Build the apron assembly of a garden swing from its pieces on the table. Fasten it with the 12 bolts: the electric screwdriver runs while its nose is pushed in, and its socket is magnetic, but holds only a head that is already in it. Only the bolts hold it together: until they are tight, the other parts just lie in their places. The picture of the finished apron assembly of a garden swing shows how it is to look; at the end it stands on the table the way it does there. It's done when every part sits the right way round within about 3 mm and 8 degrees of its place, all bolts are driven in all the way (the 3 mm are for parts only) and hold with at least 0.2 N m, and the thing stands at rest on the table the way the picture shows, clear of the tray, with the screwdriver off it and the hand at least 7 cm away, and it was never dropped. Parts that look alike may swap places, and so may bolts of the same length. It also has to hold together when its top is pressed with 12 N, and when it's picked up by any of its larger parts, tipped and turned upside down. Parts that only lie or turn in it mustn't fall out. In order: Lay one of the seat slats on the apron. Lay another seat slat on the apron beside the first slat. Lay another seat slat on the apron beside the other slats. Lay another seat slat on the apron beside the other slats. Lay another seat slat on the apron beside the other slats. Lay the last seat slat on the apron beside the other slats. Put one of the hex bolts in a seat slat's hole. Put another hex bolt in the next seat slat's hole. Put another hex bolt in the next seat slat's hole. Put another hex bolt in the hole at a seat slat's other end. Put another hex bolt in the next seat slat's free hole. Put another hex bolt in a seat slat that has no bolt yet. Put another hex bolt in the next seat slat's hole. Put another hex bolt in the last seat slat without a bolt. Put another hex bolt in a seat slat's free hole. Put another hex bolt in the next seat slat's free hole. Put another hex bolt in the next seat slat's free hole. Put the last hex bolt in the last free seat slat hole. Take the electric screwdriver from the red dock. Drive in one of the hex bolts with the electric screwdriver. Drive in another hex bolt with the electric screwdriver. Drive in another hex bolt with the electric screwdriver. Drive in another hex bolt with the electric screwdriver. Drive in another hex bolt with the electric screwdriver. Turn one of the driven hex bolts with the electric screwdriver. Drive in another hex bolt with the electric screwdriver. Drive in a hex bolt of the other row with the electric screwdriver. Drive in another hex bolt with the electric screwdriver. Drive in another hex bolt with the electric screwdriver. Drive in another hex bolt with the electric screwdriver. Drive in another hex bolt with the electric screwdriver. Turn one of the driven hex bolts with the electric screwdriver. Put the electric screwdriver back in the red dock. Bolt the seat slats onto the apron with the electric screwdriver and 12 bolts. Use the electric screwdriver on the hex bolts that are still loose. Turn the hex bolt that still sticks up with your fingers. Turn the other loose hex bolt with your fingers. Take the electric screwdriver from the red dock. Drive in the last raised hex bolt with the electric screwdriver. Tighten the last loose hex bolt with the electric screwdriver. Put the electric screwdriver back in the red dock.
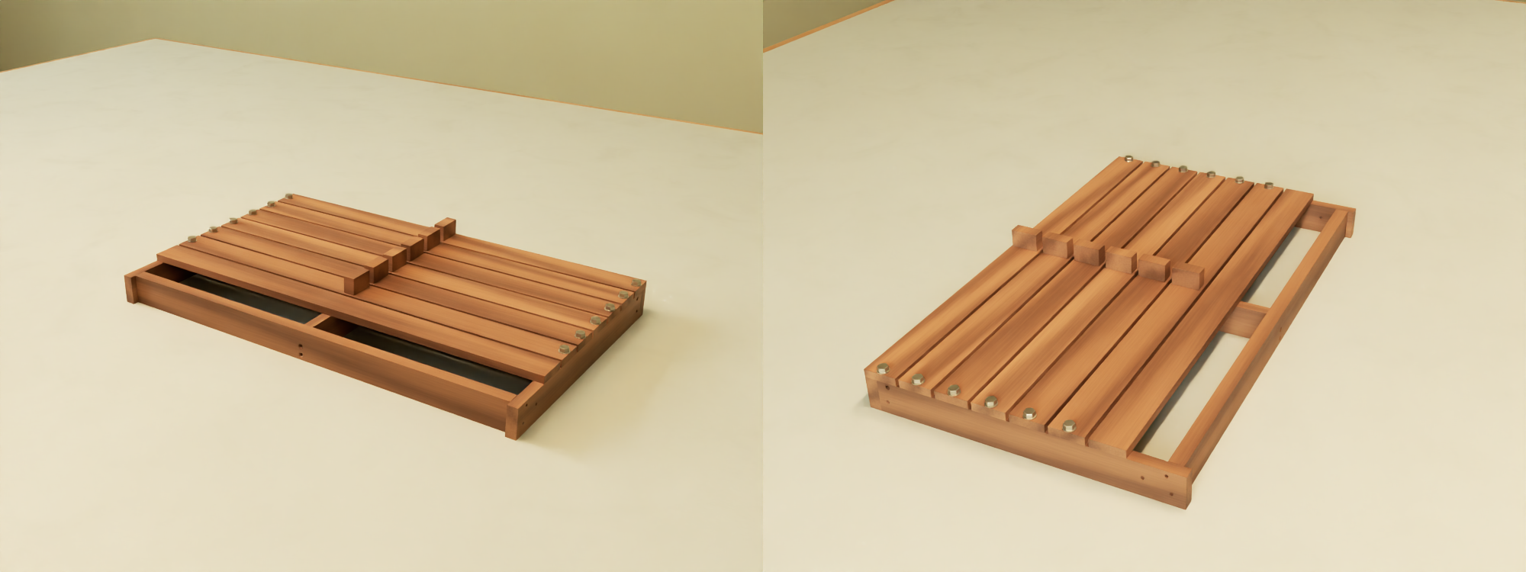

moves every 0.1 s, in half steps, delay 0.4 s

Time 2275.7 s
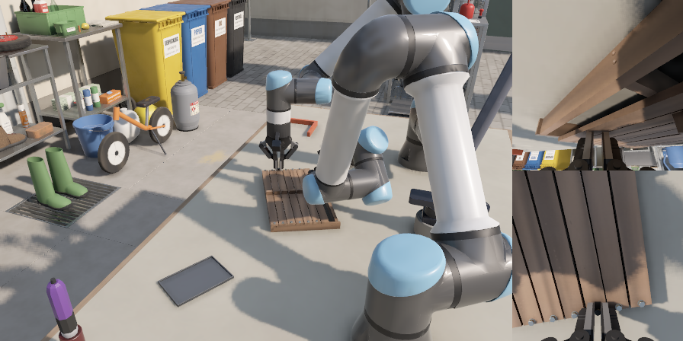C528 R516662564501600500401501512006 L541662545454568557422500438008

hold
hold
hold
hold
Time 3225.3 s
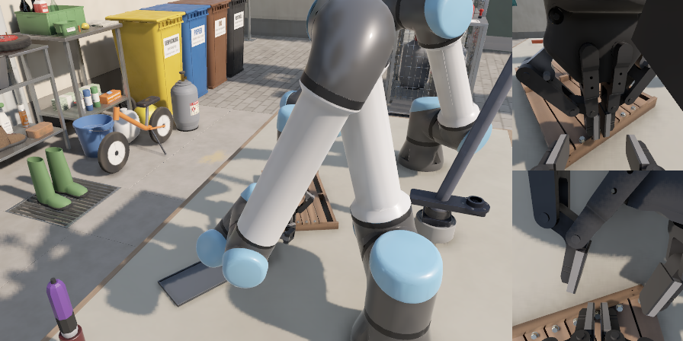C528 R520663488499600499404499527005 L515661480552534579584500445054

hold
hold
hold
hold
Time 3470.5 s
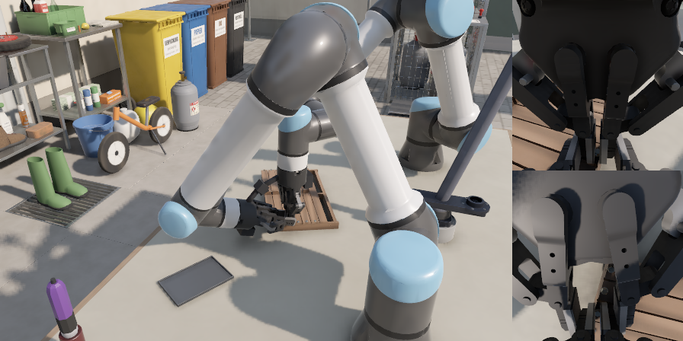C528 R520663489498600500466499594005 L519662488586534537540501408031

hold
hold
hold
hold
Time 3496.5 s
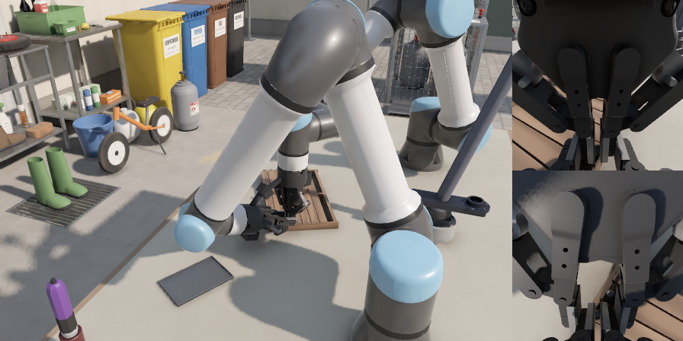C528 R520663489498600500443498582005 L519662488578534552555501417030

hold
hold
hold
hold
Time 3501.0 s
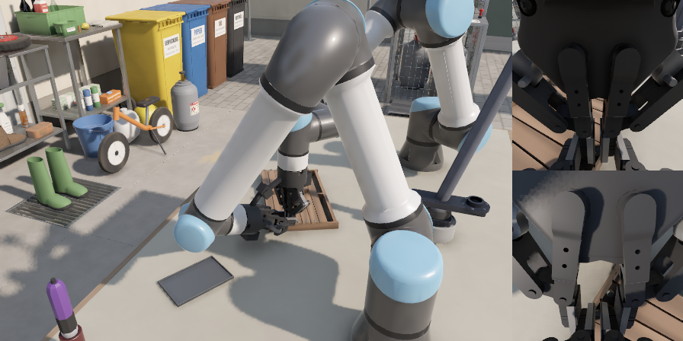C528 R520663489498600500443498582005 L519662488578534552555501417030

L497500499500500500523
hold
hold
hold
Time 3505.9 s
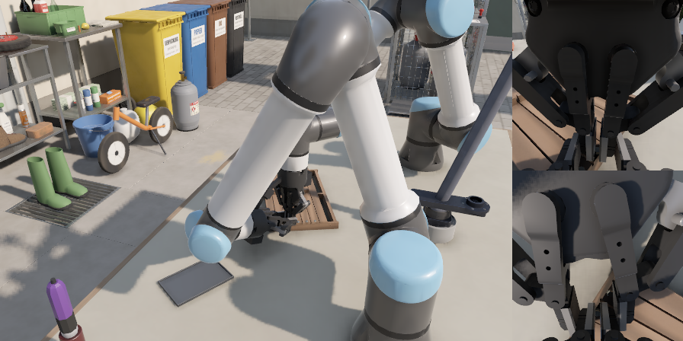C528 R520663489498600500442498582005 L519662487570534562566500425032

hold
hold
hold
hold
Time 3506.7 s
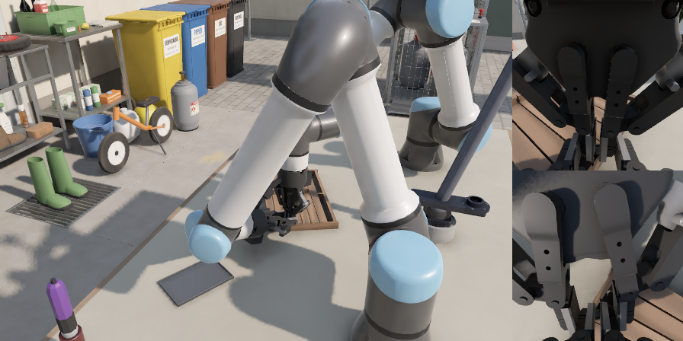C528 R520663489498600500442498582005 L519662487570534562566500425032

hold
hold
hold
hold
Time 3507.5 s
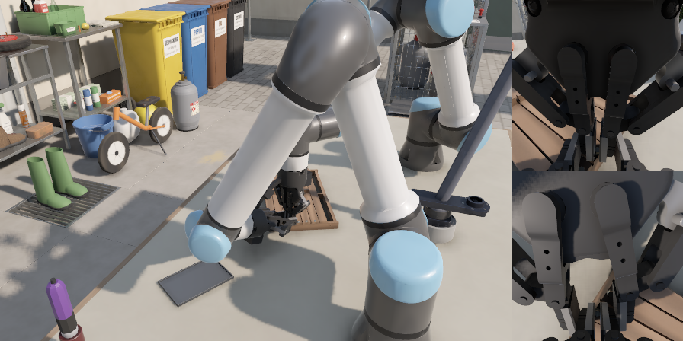C528 R520663489498600500442498582005 L519662487570534562566500425032

hold
hold
hold
hold
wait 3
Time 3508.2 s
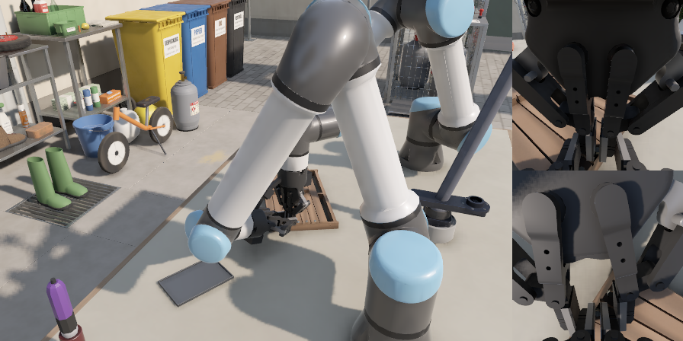C528 R520663489498600500442498582005 L519662487570534562566500425032

hold
hold
hold
hold
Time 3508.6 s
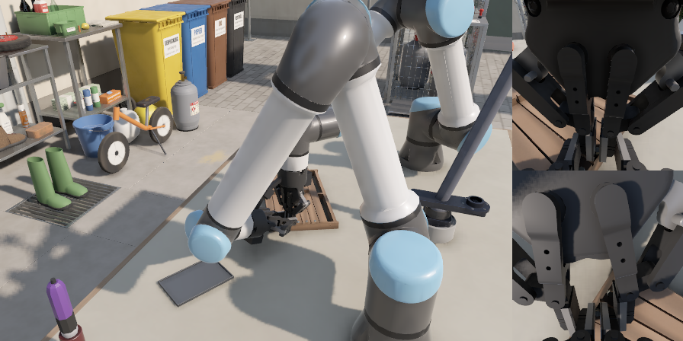C528 R520663489498600500442498582005 L519662487570534562566500425032

hold
hold
hold
hold
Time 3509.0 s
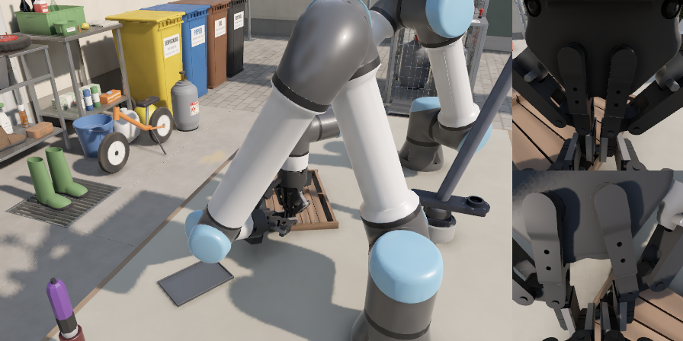C528 R520663489498600500442498582005 L519662487570534562566500425032

hold
hold
hold
hold
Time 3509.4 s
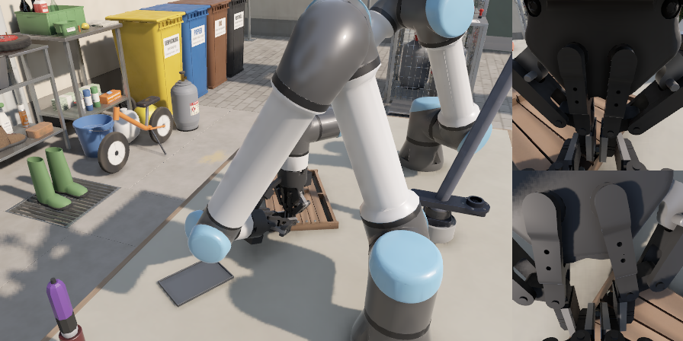C528 R520663489498600500442498582005 L519662487570534562566500425032

hold
hold
hold
hold
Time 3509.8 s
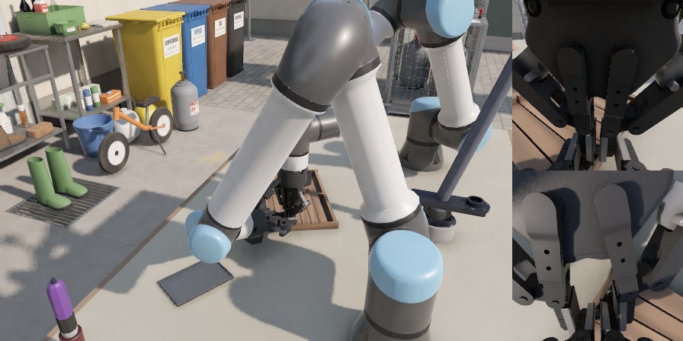C528 R520663489498600500442498582005 L519662487570534562566500425032

hold
hold
hold
hold
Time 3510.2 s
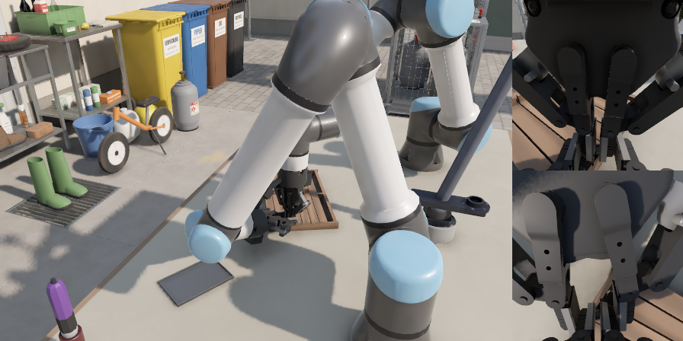C528 R520663489498600500442498582005 L519662487570534562566500425031

hold
hold
hold
hold
hold
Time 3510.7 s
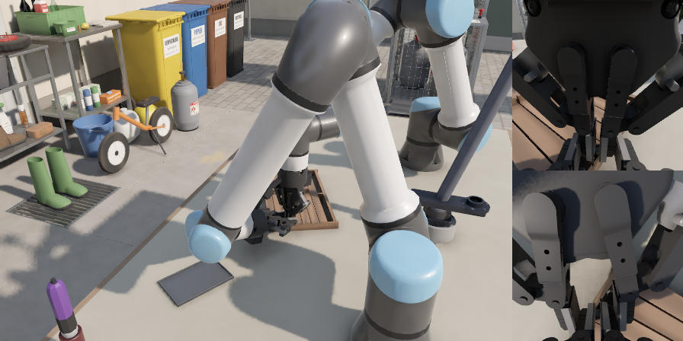C528 R520663489498600500442498582005 L519662487570534562566500425031

hold
hold
hold
hold
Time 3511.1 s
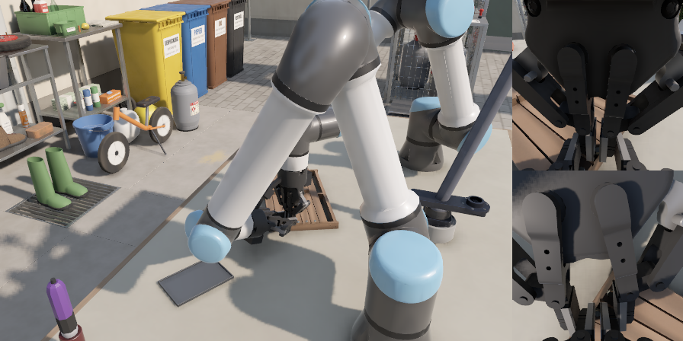C528 R520663489498600500442498582005 L519662487570534562566500425031

hold
hold
hold
hold
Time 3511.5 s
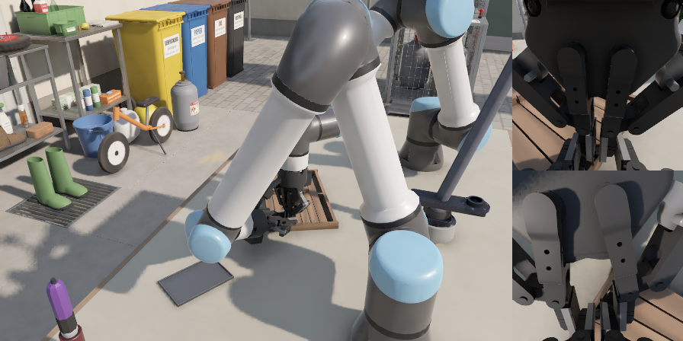C528 R520663489498600500442498582005 L519662487570534562566500425031

hold
hold
hold
hold
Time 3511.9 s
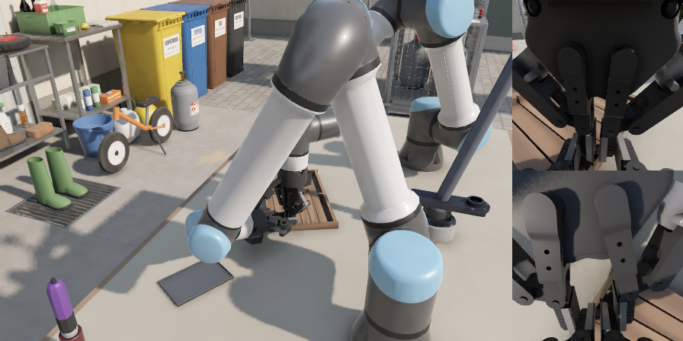C528 R520663489498600500442498581005 L519662487570534562566500425031

hold
hold
hold
hold
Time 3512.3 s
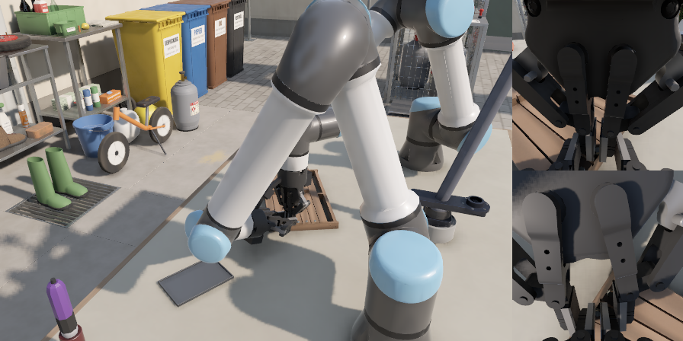C528 R520663489498600500442499581005 L519662487570534562566500425031

hold
hold
hold
hold
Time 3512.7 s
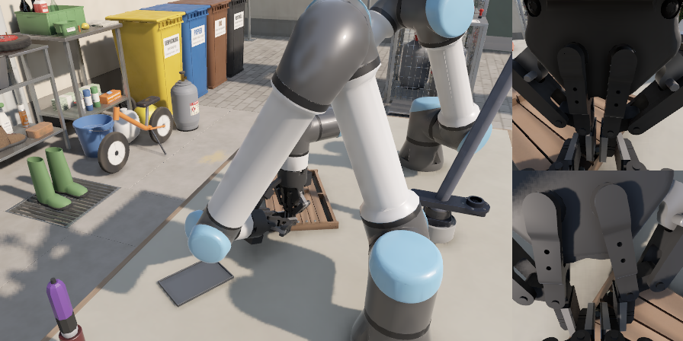C528 R520663489498600500442498581005 L519662487570534562566500425031

hold
hold
hold
hold
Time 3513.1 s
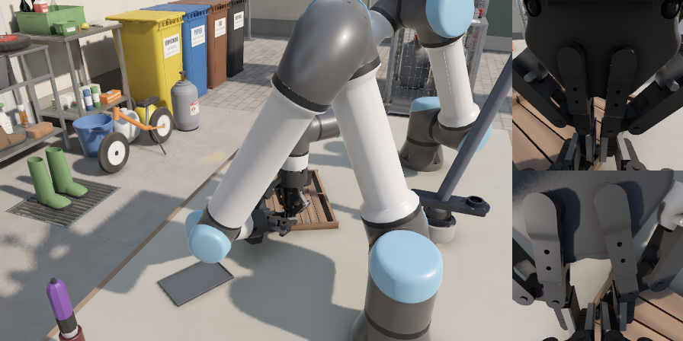C528 R520663489498600500442498581005 L519662487570534562566500425031

hold
hold
hold
hold
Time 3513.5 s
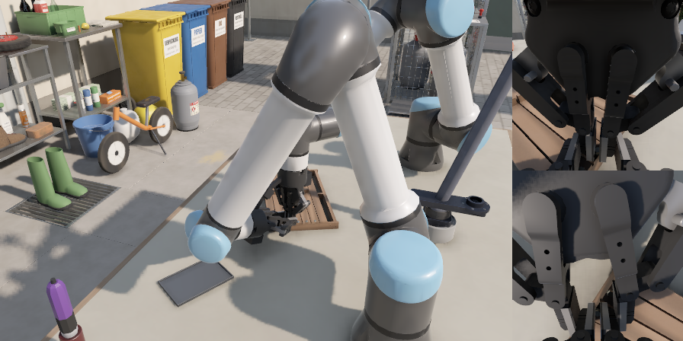C528 R520663489498600500442498581005 L519662487570534562566500425031

hold
hold
hold
hold
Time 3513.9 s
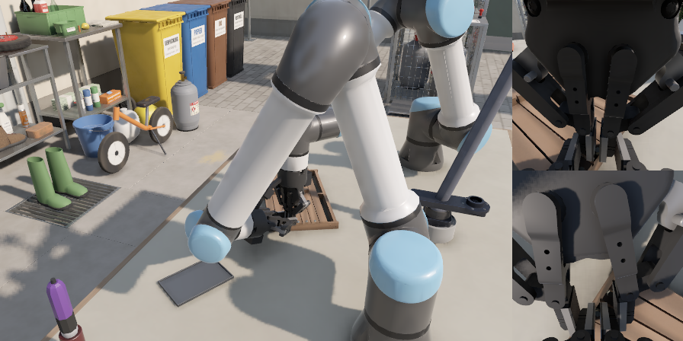C528 R520663489498600500442499581005 L519662487570534562566500425031

hold
hold
hold
hold
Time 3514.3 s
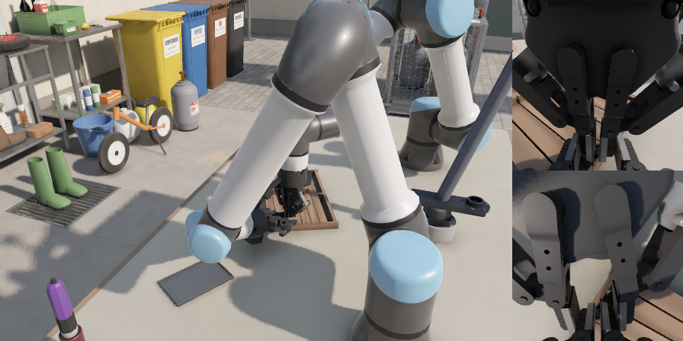C528 R520663489498600500442498581005 L519662487570534562566500425031

hold
hold
hold
hold
hold
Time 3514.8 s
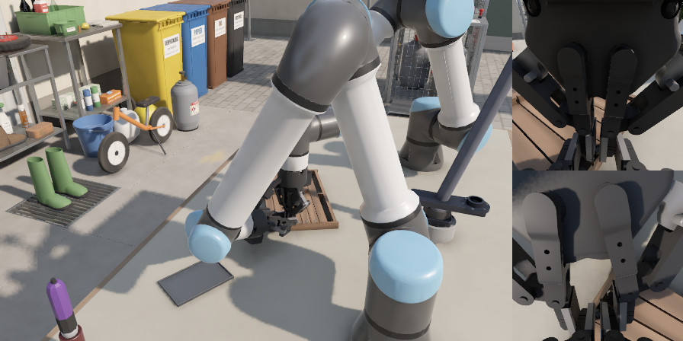C528 R520663489498600500442499581005 L519662487570534562566500425031

hold
hold
hold
hold
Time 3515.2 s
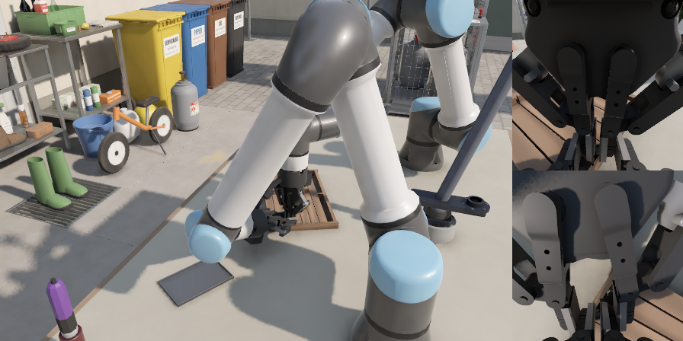C528 R520663489498600500442498581005 L519662487570534562566500425031

hold
hold
hold
hold
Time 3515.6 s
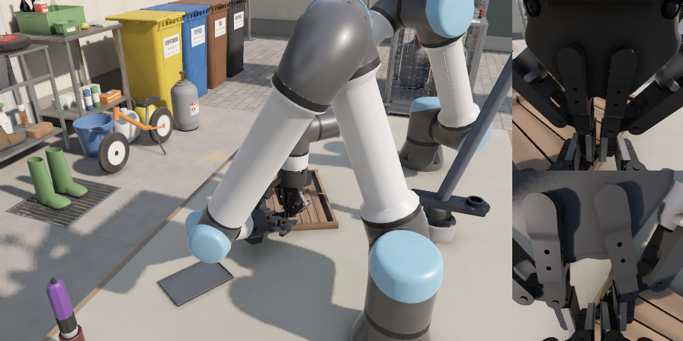C528 R520663489498600500442499581005 L519662487570534562566500425031

hold
hold
hold
hold
hold
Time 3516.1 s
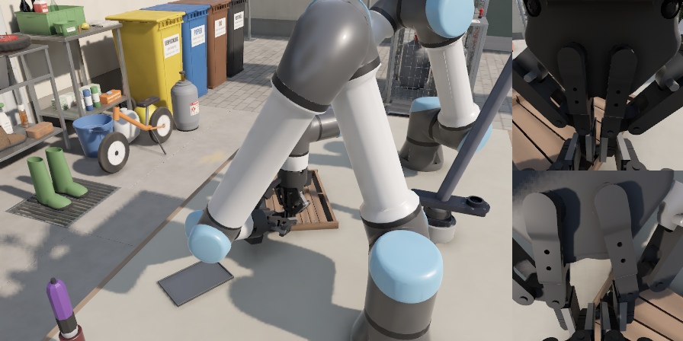C528 R520663489498600500442499581005 L519662487570534562566500425031

hold
hold
hold
hold
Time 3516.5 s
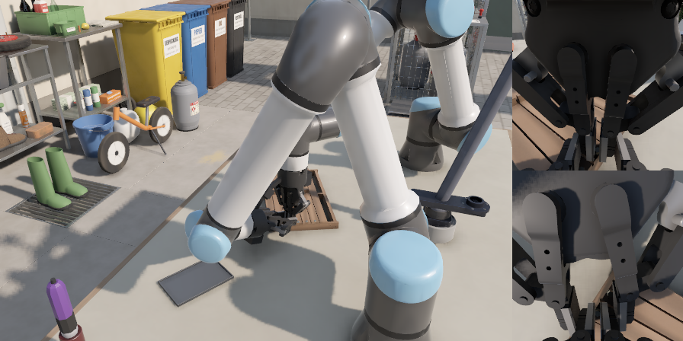C528 R520663489498600500442499581005 L519662487571534562566500425031

hold
hold
hold
hold
hold
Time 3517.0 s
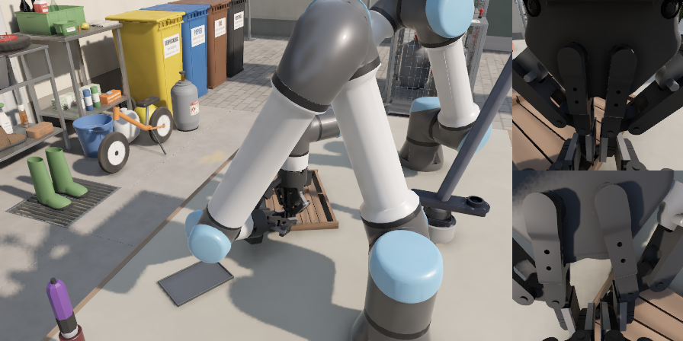C528 R520663489498600500442499581005 L519662487571534562566500425031

hold
hold
hold
hold
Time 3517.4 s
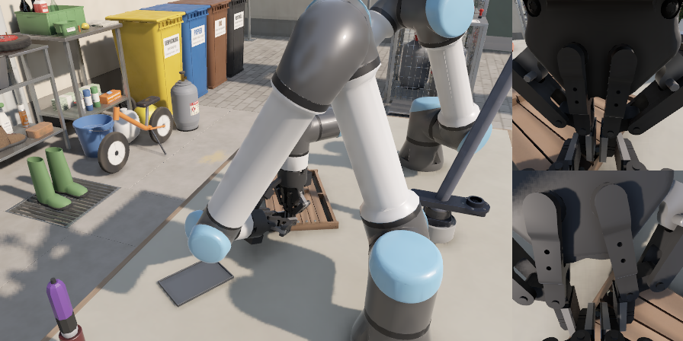C528 R520663489498600500442499581005 L519662487570534562566500425031

hold
hold
hold
hold
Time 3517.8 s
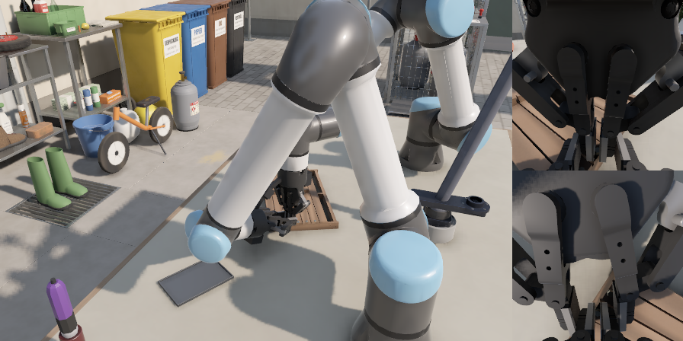C528 R520663489498600500442499581005 L519662487571534562566500425031

hold
hold
hold
hold
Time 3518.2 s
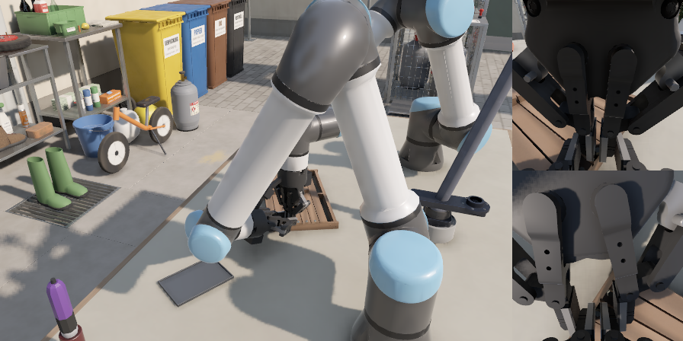C528 R520663489498600500442499581005 L519662487571534562566500425031

hold
hold
hold
hold
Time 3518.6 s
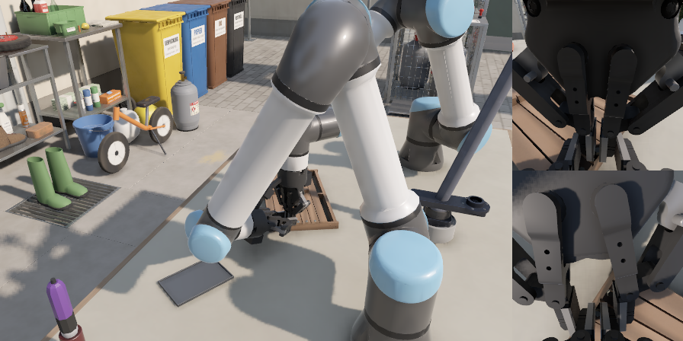C528 R520663489498600500442499581005 L519662487571534562566500425031

hold
hold
hold
hold
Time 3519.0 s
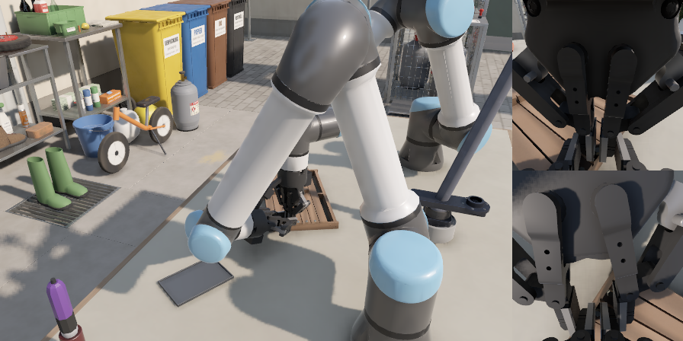C528 R520663489498600500442499581005 L519662487571534562566500425031

hold
hold
hold
hold
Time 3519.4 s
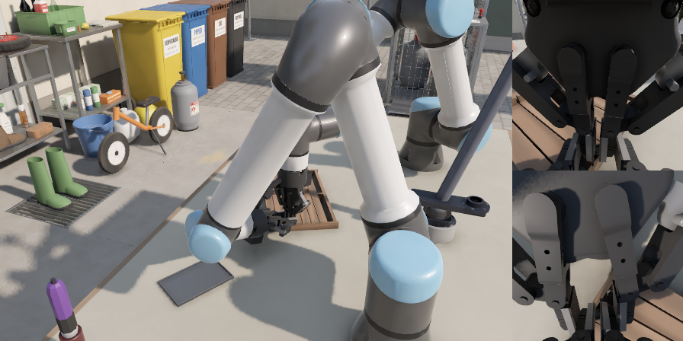C528 R520663489498600500442499581005 L519662487571534562566500425031

hold
hold
hold
hold
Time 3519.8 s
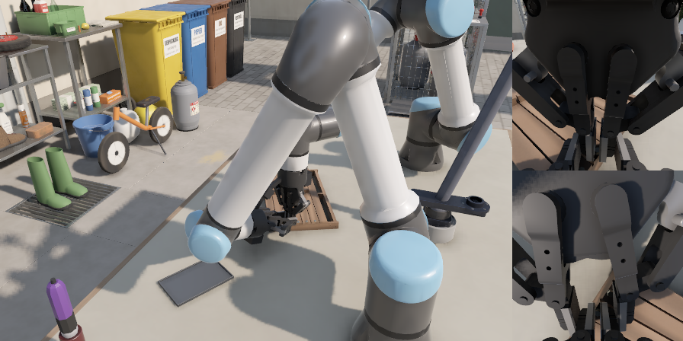C528 R520663489498600500442499581005 L519662487571534562566500425031

hold
hold
hold
hold
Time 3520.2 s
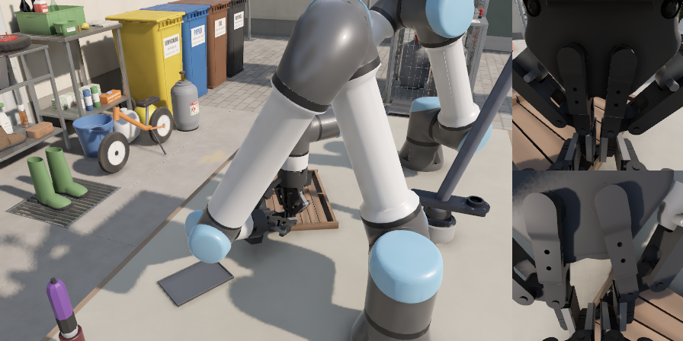C528 R520663489498600500442499581005 L519662487571534562566500425031

L500500500500498500522
hold
R509542504
L502500499499500498500
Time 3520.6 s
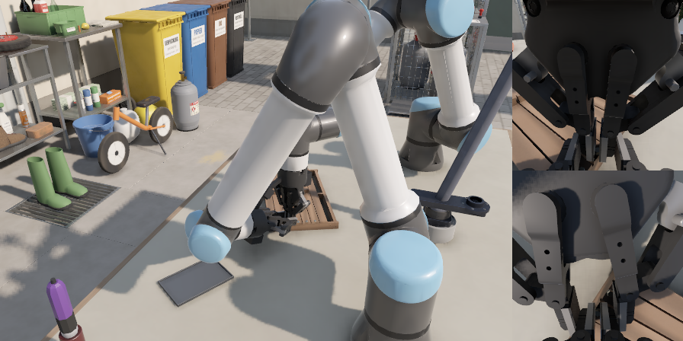C528 R520663489498600500442499581005 L519662487571534562566500425031

hold
hold
hold
hold
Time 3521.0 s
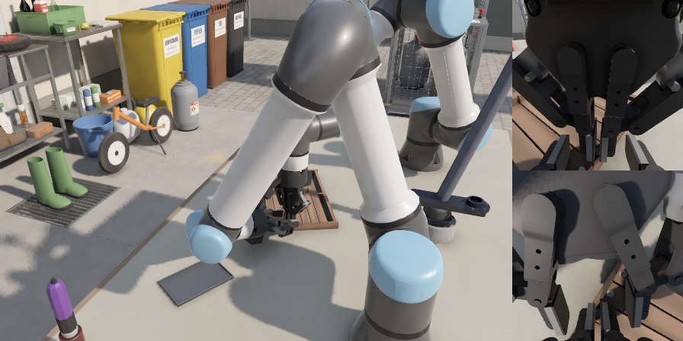C528 R520663489498600500442498582005 L519662487570534563567500425053

hold
hold
hold
hold
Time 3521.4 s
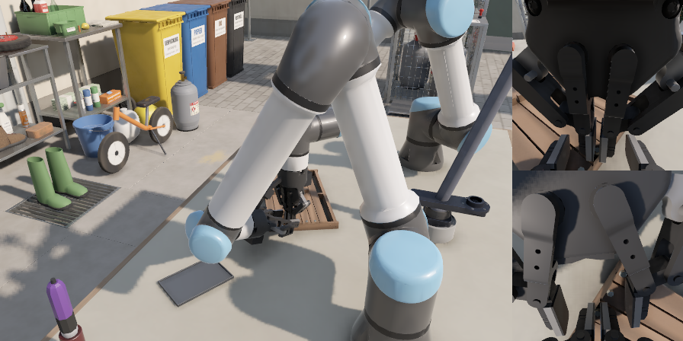C528 R520663489498600500442498582005 L519662487570534563567500425053

hold
hold
hold
hold
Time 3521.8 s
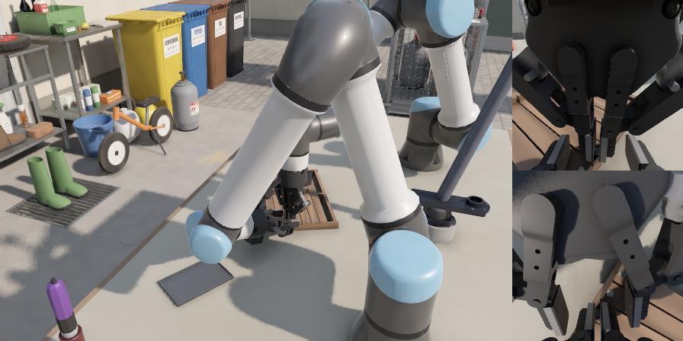C528 R520663489498600500442498582005 L519662487570534563567500425053

hold
hold
L501500502500498500500
hold
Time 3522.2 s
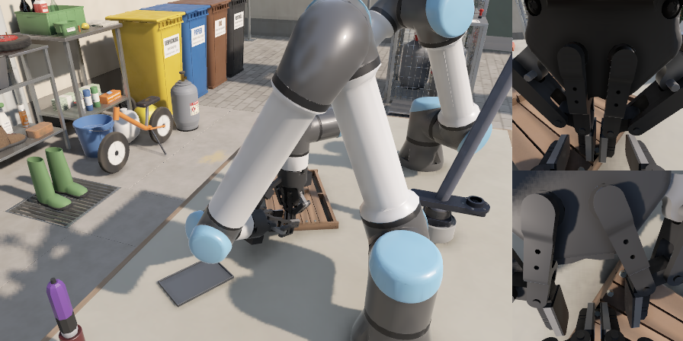C528 R520663489498600500442498582005 L519662487570534563567500425054

hold
hold
hold
hold
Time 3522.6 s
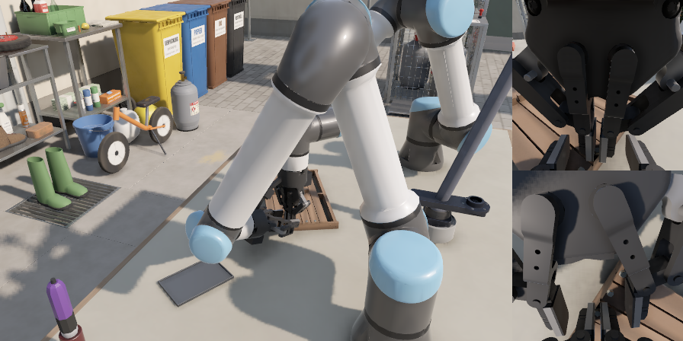C528 R520663489498600500442498582005 L519662488570534563567500426054

hold
hold
hold
hold
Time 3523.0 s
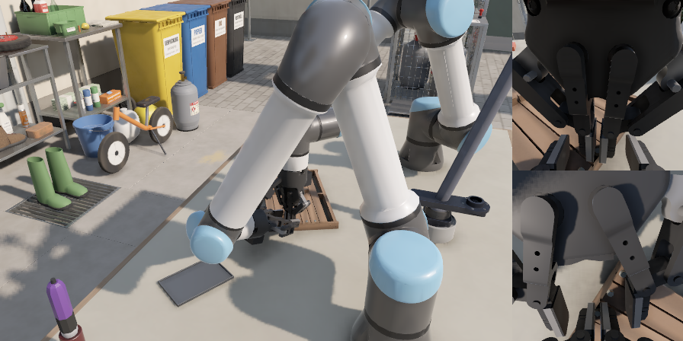C528 R520663489498600500442498582005 L519662488570534563567500426054

hold
hold
L500500500500500500460
L500500500500500500460
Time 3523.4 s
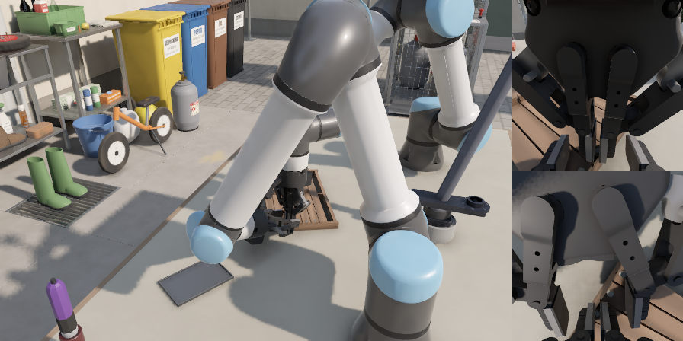C528 R520663489498600500442498582005 L519662488570534563567500426054

L500500500499500498460
L501500502499500498467
hold
hold
